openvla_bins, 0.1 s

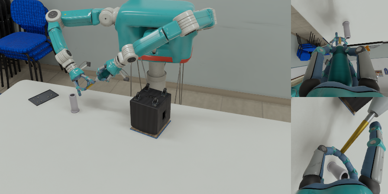R -317 -41 1551, 57 82 3, -60 44 -67, 0, tips 0 -4 111, 86 0 116, 0 5 111, -87 0 116. L -220 -107 1468, -69 45 57, 15 86 -49, 26, tips 0 20 122, 20 0 122, 0 -20 122, -21 0 122. Base. Camera 1693, -1 -84 -55

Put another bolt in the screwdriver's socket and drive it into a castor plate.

128 128 128 128 128 128 0 128 128 128 128 128 128 128 128 128 128 128 128 128 128 128 139 121 120 23 128 128 128 128 128 128 128 128 128 128 128 128 128 128 128
